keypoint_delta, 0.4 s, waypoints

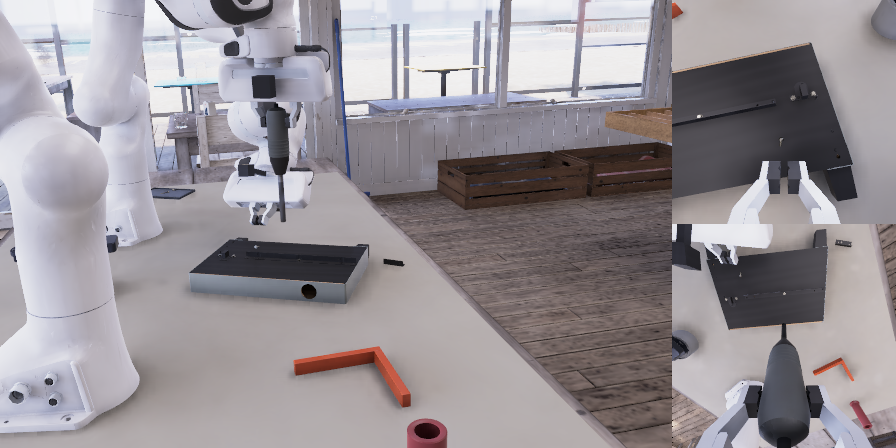R -109 159 1090, 1 100 2, 94 0 -34, 38. L -177 392 1260, -24 73 -64, -90 8 42, 6. Camera 486, -1 31 95, 100 4 0

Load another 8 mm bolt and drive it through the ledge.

R543498422533500485462500510 L486482434529558607533560595
